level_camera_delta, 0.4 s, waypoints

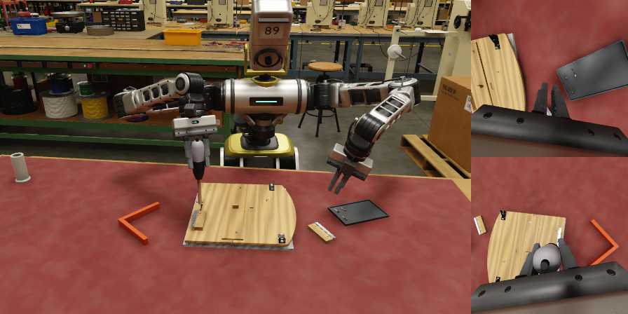R -95 438 905, 12 90 -41, -96 0 -29, 33. L 287 540 957, -28 94 17, 88 33 -34, 9. Base. Camera 628, 0 42 91, 100 0 0

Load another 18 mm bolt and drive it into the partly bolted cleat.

R499501500500500500491 L531522518496424466501 B500500500
